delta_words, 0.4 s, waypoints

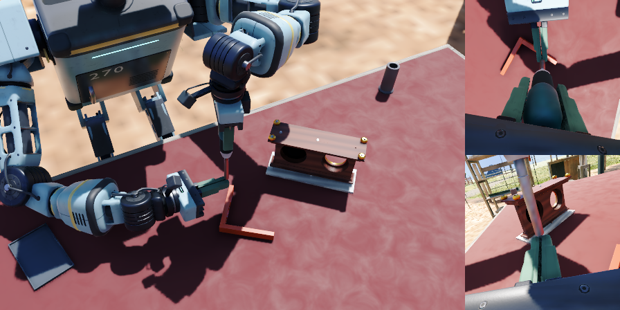R -19 868 690, 89 10 45, 46 0 -89, 1. L -10 720 696, -2 100 -1, -16 1 99, 34. Base. Camera 1727, 0 74 67, 100 0 0

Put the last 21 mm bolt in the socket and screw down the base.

R right 0 tipaway 0 close 1 L left 2 near 2 cw 16 close 34 B500500500
